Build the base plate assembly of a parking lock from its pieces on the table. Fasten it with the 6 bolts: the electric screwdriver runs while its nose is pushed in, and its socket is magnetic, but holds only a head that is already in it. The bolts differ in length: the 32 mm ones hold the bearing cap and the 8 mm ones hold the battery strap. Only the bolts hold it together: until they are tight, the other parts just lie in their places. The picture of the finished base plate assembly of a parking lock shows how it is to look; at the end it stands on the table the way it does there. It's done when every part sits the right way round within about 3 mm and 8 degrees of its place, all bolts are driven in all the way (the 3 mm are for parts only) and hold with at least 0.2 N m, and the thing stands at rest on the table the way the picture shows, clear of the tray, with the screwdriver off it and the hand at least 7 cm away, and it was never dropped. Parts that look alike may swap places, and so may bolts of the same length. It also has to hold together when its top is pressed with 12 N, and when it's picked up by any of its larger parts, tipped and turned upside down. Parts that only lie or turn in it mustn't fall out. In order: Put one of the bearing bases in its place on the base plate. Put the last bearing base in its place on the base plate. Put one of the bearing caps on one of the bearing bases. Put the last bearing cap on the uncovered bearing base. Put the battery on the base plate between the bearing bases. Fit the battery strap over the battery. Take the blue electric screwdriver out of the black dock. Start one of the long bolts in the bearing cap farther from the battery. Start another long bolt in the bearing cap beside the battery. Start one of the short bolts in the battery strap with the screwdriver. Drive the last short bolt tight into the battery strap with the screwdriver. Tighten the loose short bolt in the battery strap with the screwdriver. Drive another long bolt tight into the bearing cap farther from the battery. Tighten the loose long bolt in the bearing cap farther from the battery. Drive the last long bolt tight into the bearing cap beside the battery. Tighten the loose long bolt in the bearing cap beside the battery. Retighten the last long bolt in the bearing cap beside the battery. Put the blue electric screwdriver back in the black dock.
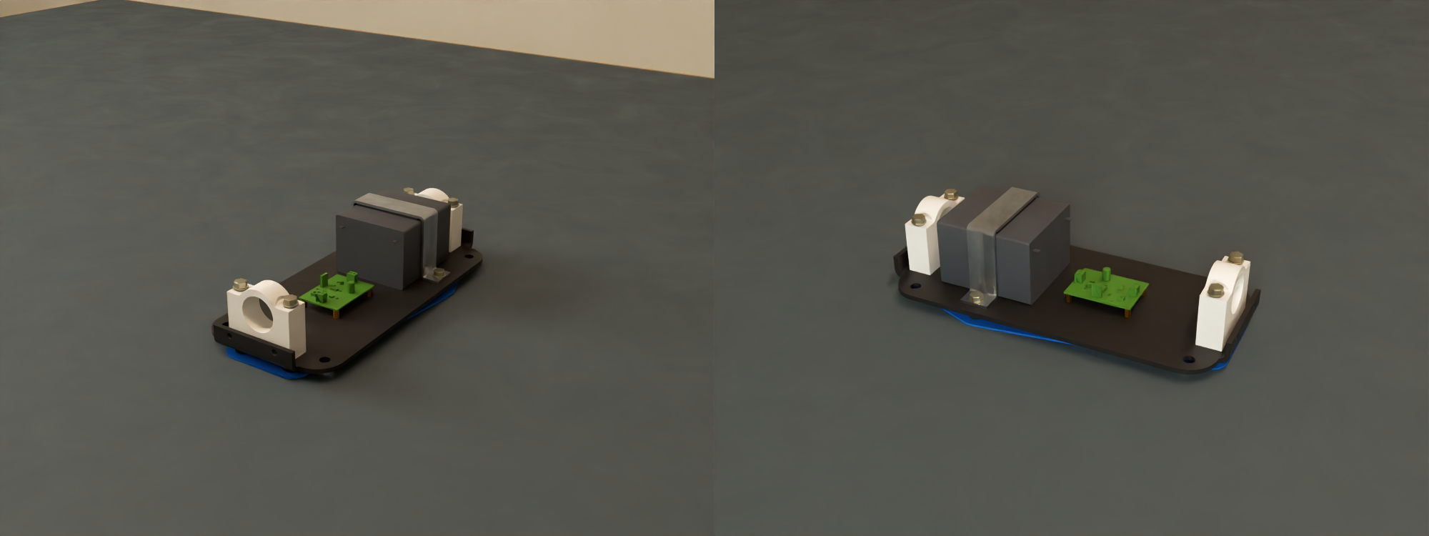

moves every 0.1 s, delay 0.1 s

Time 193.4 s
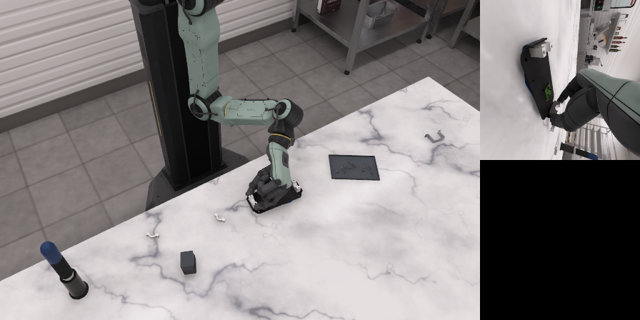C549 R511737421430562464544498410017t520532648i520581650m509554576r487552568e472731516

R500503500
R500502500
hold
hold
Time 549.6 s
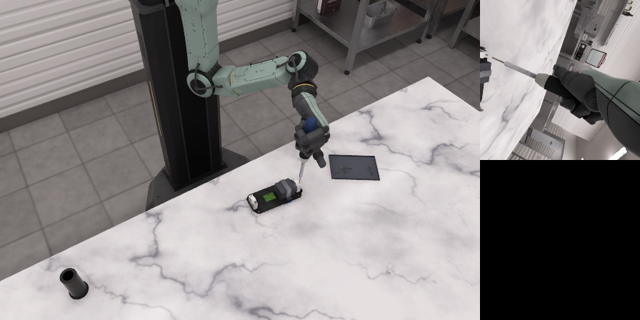C549 R533692420441534427578504438000t579614595i528538585m507537570r485537561e474703514

hold
hold
hold
hold
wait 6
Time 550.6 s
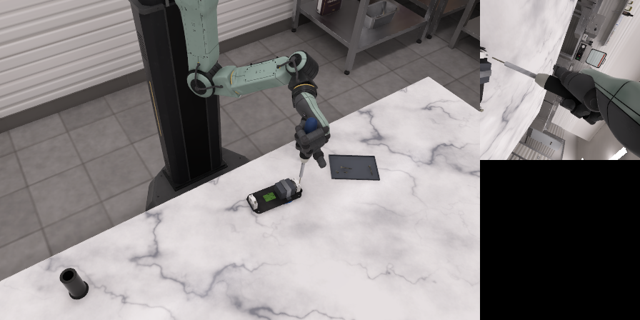C549 R534692420441534427578504438000t579614595i528538585m507537570r485537561e474703514

hold
hold
hold
hold
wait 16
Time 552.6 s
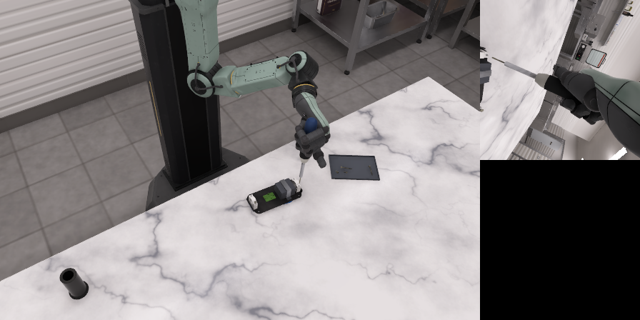C549 R534692420441534427578504438000t579614595i528538585m507537570r485537561e474703514

hold
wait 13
R500501500
R500503500
R500505500
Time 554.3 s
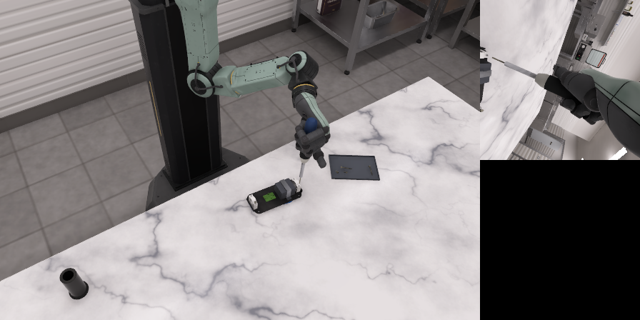C549 R534692420441534427578504438000t579614595i528538585m507537570r485537561e474703514

R500506500
R500505500
hold
hold
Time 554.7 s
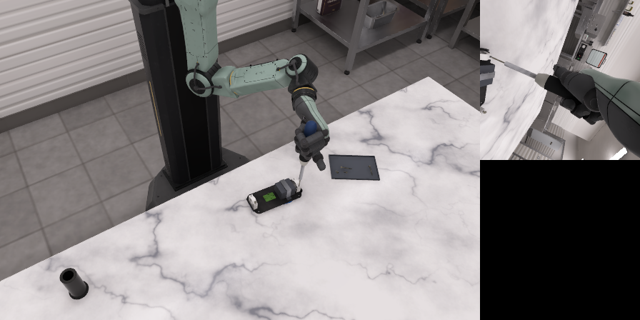C549 R534695420441534427578504438000t579614595i528538585m507537570r485537561e473703515

hold
hold
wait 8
R500500500
R500501500
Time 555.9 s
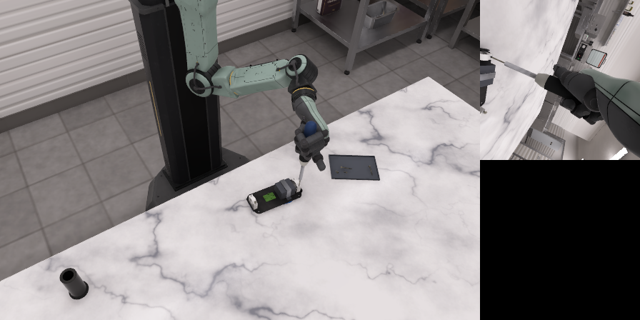C549 R534695420441534427578504438000t579614595i528538585m507537570r485537561e473703515

R500501501
R500501501
hold
R500502500
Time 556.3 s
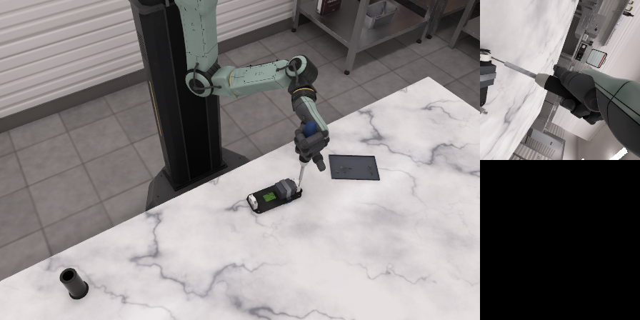C549 R534695420441534427578504438000t579614595i528538585m507537570r485537561e473703515

hold
R500502500
hold
hold
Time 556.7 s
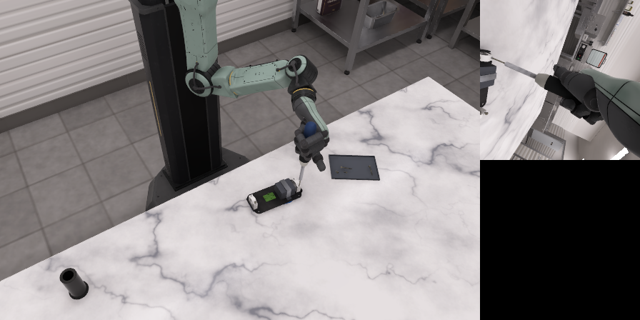C549 R534695420441535427578504438000t579614595i528538585m507537570r485537561e473703515

hold
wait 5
R500500500
R500498500
R500497500
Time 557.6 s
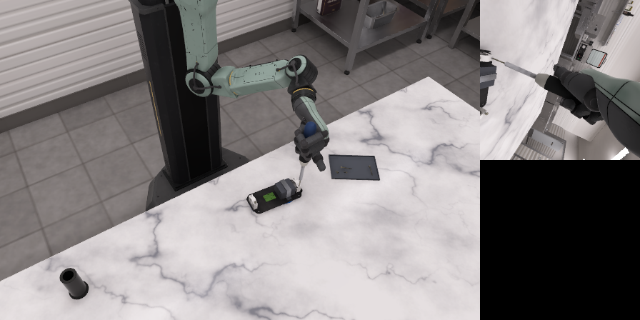C549 R534695420441535427578504438000t579614595i528538585m507537570r485537561e473703515

R500496500
hold
R500498501
hold
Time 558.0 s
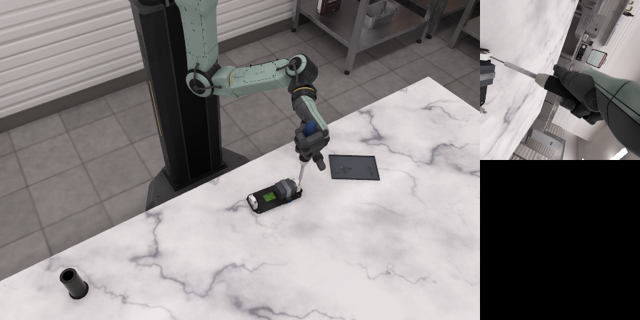C549 R534694420441534427578504438000t579614595i528538585m507537570r485537561e473703515

hold
hold
hold
hold
hold
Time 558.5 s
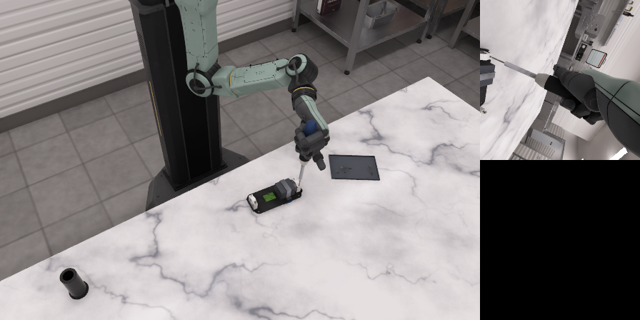C549 R534694420441534427578504438000t579614595i528538585m507537570r485537561e473703515

hold
hold
hold
hold
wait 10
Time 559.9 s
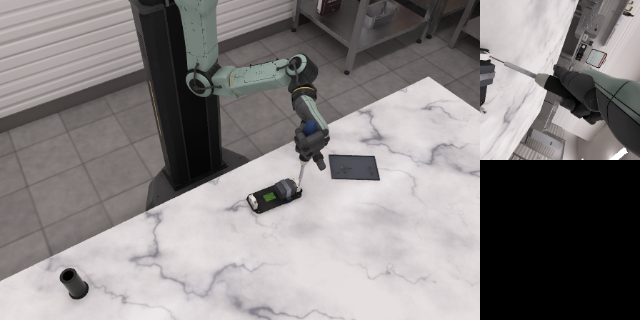C549 R534694420441534427578504438000t579614595i528538585m507537570r485537561e473703515

hold
hold
hold
hold
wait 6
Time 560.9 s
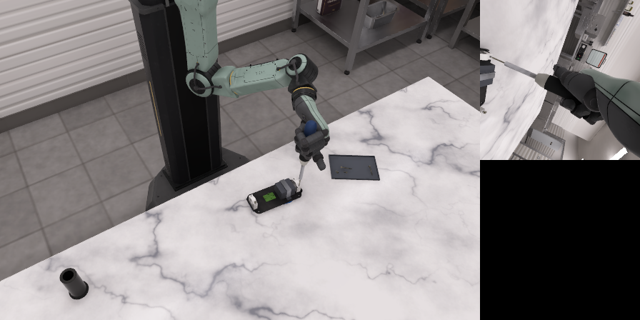C549 R534694420441534427578504438000t579614595i528538585m507537570r485537561e473703515

hold
hold
hold
hold
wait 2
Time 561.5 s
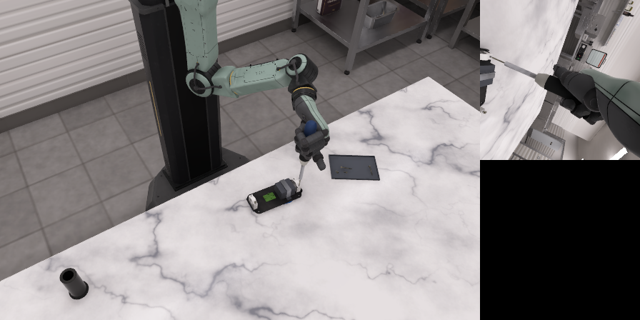C549 R534694420441534427578504438000t579614595i528538585m507537570r485537561e473703515

hold
hold
hold
hold
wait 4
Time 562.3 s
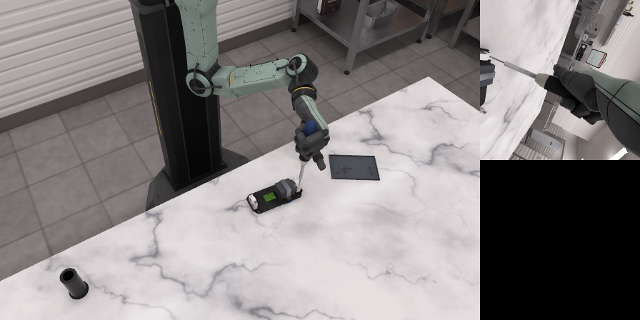C549 R534694420441534427578504438000t579614595i528538585m507537570r485537561e473703515

R500501500
hold
R500501500
R500501501
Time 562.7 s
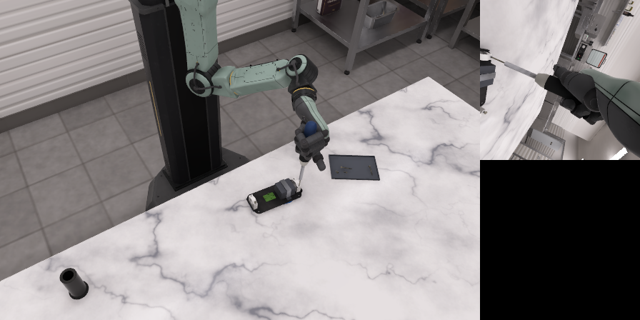C549 R534695420441534427578504438000t579614595i528538585m507537570r485537561e473703515

R500501501
R499501501
R499502500
hold
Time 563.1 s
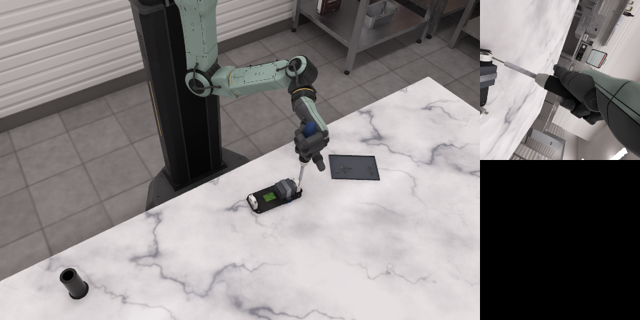C549 R533696421441534427578504438000t579614595i528538585m507537570r485537561e472703515

hold
hold
hold
hold
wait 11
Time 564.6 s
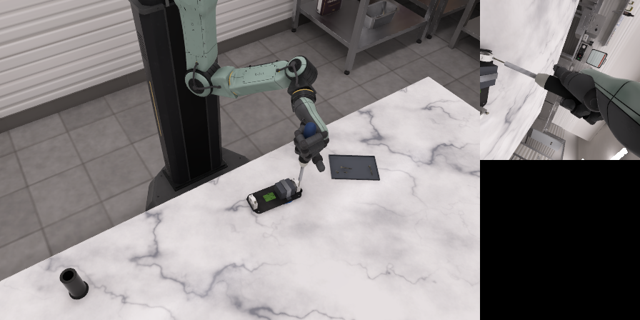C549 R533696420441534427578504438000t579614595i528538585m507537570r485537561e472703515

hold
R500500500
R500501500
R500503499
R499504499
R500505500
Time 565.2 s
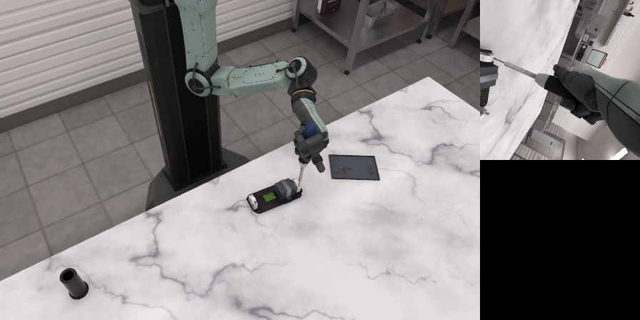C549 R533697420441534427578504438000t579614595i528538585m507537570r485537561e472703515

R500505501
R500504501
R500504500
R501504500
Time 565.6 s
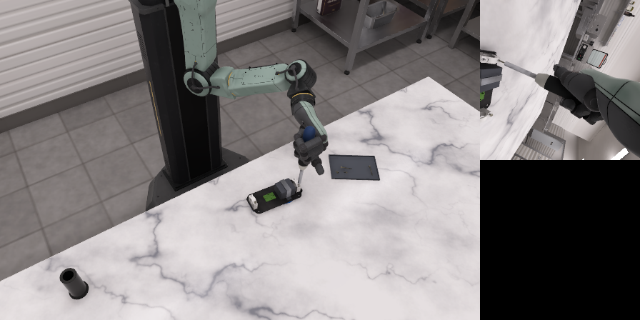C549 R533699420441534427578504438000t579614595i528538585m507537570r485537561e471703516

R500503501
R500503501
R500503500
R500502499
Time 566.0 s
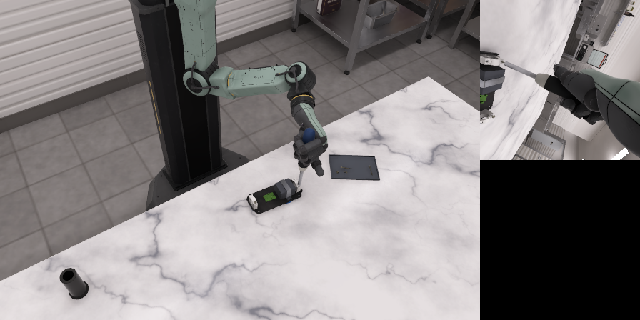C549 R534701420441534427578504438000t579614595i528538585m507537570r485537561e471703516

R499502499
R498503499
R498504499
R499504499
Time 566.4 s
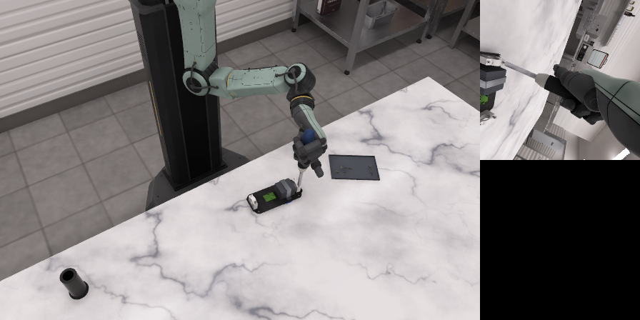C549 R533702420441535427578504438000t579614595i528538585m507537570r485537561e470703516

R499504499
hold
hold
R500503499
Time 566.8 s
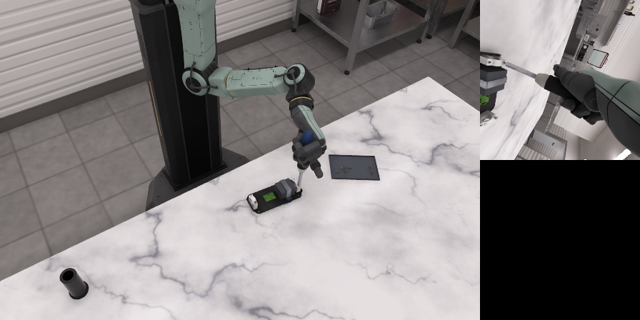C549 R533702420441536428578504438000t579614595i528538585m507537570r484537561e470703516

R501503500
hold
R500503500
hold
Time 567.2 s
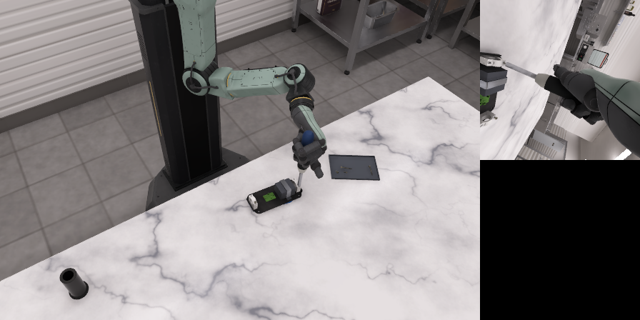C549 R533702420441536428578504438000t579614595i528538585m506537570r484537561e470703516

hold
hold
R499503500
hold
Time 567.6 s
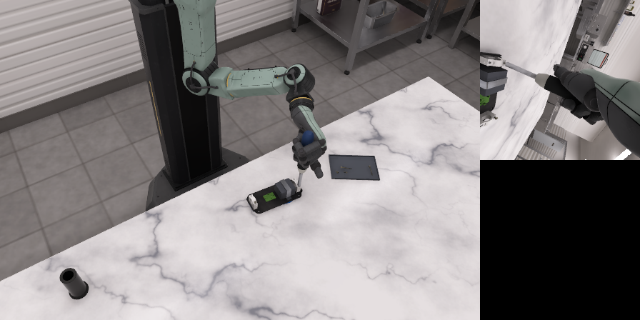C549 R533703420441536428579504438000t579614595i528538585m506537570r484537561e470703516

R499503499
hold
R500502499
R500502499
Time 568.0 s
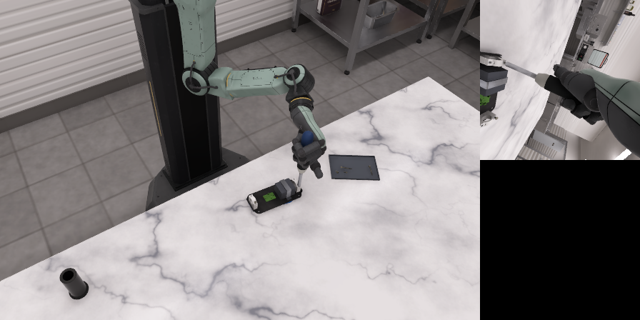C549 R533703420441536428579504438000t579614595i528538585m506537570r484537561e470703516

hold
hold
R500503499
hold
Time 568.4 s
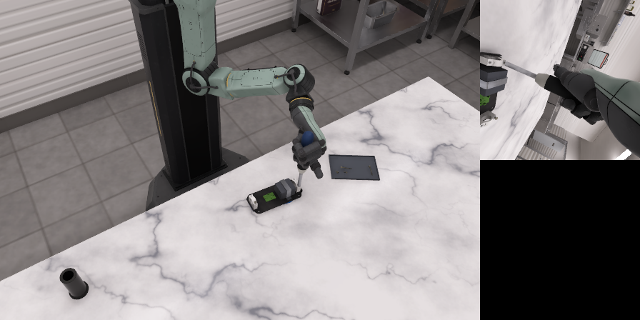C549 R533703419441536428579504438000t579614595i528538585m506537570r484537561e470703516

R500502500
hold
R500502500
hold
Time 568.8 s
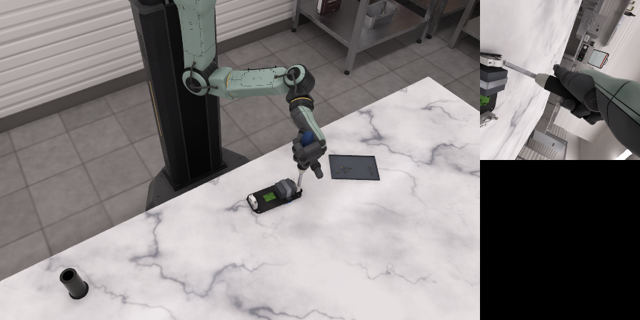C549 R533703420441536428579504438000t579614595i528538585m506537570r484537561e470703516

hold
R500502500
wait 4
R500501501
R501499502
R501497501
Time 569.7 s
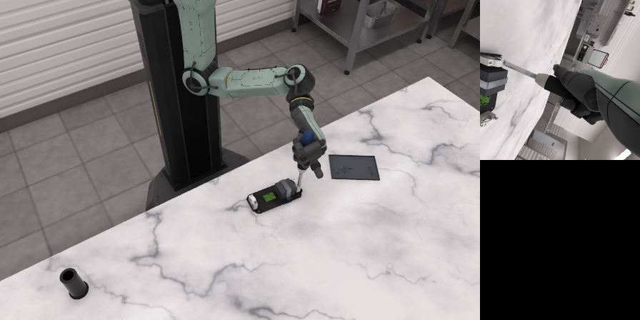C549 R533703420441536428579504438000t579614595i528538585m506537570r484537561e470703516

R501496500
R501493500
R500492500
R500494501
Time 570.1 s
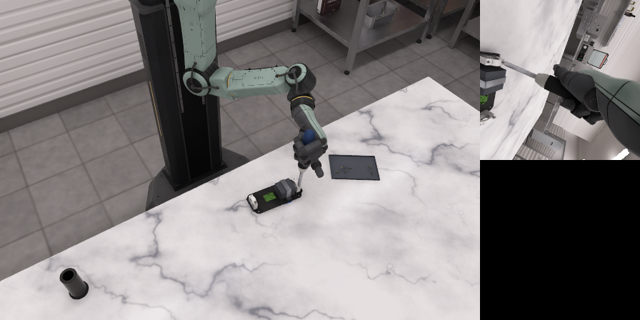C549 R534701420441534427578504438000t579614595i528538585m507537570r485537561e471703516

R500494501
R501495500
hold
hold
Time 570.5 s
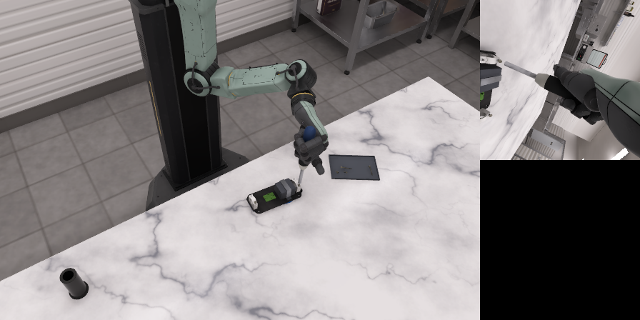C549 R534699420441534427578504438000t579614595i528538585m507537570r485537561e472703516

hold
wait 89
R500499501
R505495503
R512491507500499499500
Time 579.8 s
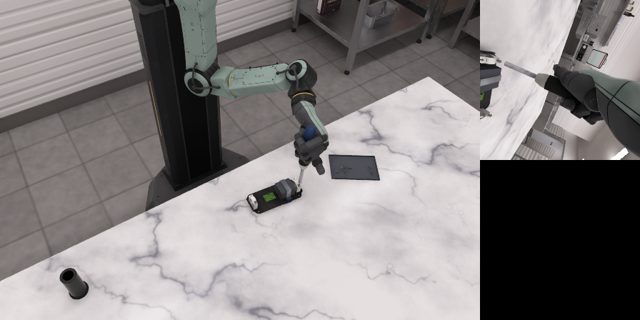C549 R534699420441534427578504438000t579614595i528538585m507537570r485537561e472703516

R524491512500495499500
R534495516501491499500
R540498518501487500500
R541500518500485500500
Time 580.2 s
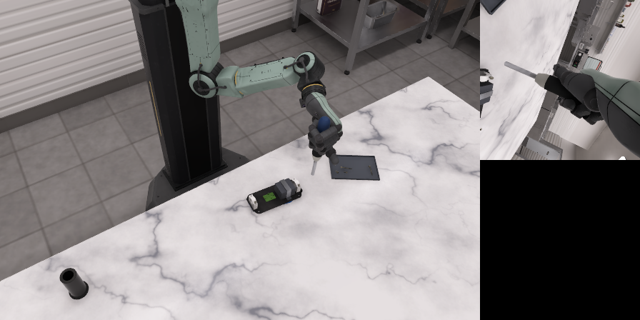C549 R546696425448534422584504446000t579614595i528538585m507537570r485537561e475703514

R542502519500486499500
R542505519501487499500
R535512517501489499500
R526520513501493499500
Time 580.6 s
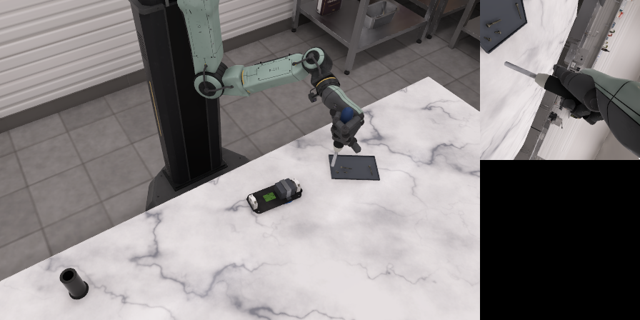C549 R565697433465534413593504464000t579614595i528538585m507537570r485537561e479703513

R514522508501496499500
R505519503
R500512500
R500504500
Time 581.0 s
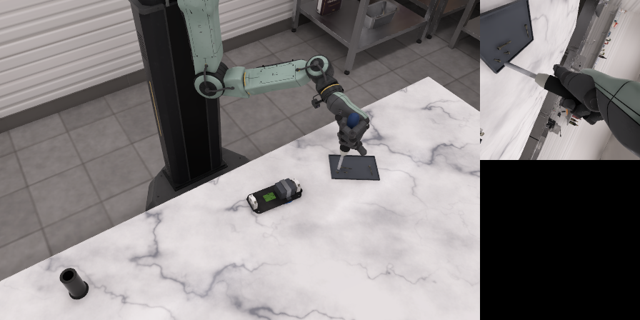C549 R571706436469534411595503468000t579614595i528538585m507537570r485537561e479703513

hold
hold
R499499500501500500500
hold
hold
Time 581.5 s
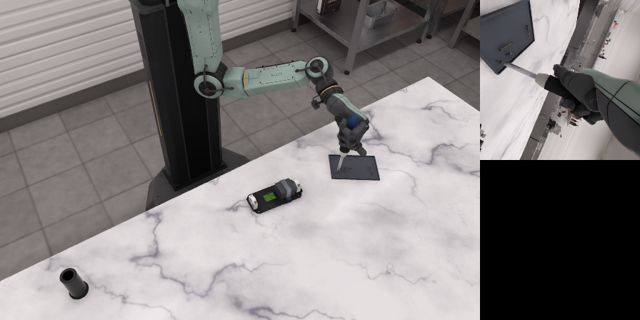C549 R571707436469534411595503469000t579614595i528538585m507537570r485537561e478703513

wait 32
R500501500
R500503500
R500504500
R499503500500500500500
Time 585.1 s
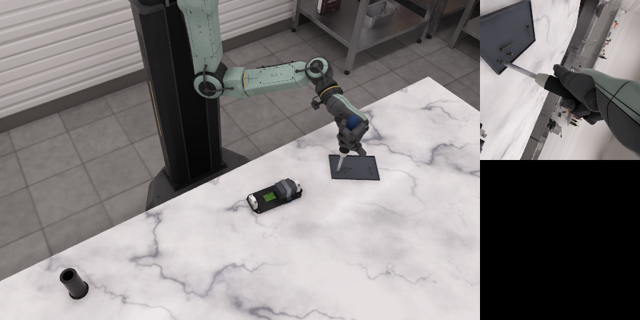C549 R571707436469534411595503468000t579614595i528538585m507537570r485537561e478703513

R500502500
R501503500
R501503500
R500502501
